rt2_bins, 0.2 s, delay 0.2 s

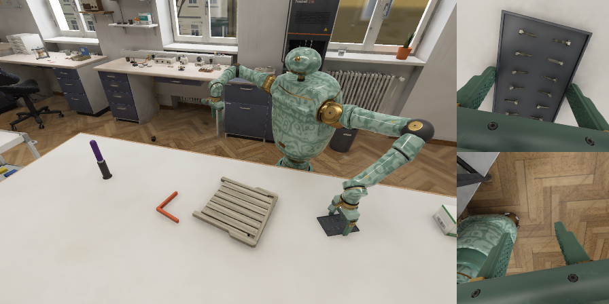R 412 -390 151, 0 0 -100, 17 -98 0, 58. L 268 527 14, 0 0 -100, -31 -95 0, 96. Base. Camera 977 822 823, -39 -71 -58, -88 47 0

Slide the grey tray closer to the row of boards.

0 128 128 128 128 128 128 122 140 130 131 128 129 144 56 128 128 128
